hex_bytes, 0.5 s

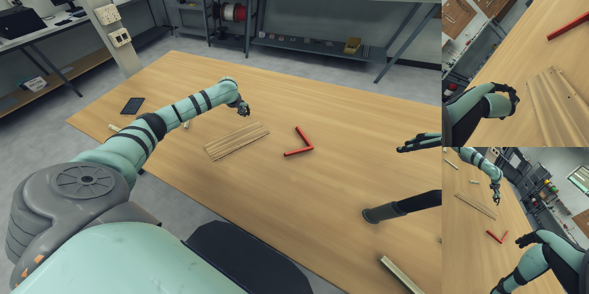R 361 283 128, 0 100 0, -9 0 100, 81, tips 13 -10 103, 18 89 104, 3 90 105. L 55 517 526, -9 99 -10, -64 -13 -76, 0, tips 27 -65 80, 24 -93 102, 5 -34 54. Base. Head 30 48. Camera 588, -6 82 58, 100 7 0

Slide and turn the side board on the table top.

800800800800800800000800800800800800800800800800801797A03800800800FFF800800800800800800800800800800800800800800
